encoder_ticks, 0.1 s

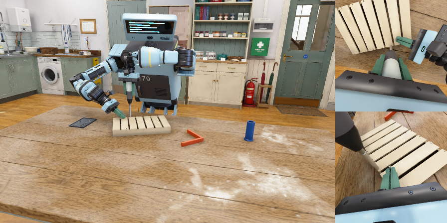R joints 85 44 -72 105 100 -48 132, 476 -53 55, -1 79 -61, 100 1 0, 2. L joints 130 10 -91 98 100 -89 89, 437 -25 189, 0 -1 -100, 1 -100 1, 35. Torso joints 369. Base. Camera 1623 489 491, -93 -22 -31, -24 97 2
3015,2546,1225,3241,3189,1507,3552,2,3525,2165,1009,3168,3185,1039,3056,35,369,0,0,2048

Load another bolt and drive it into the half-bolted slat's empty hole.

3015,2545,1222,3240,3186,1506,3553,0,3531,2165,1017,3165,3194,1031,3055,25,369,0,0,2048
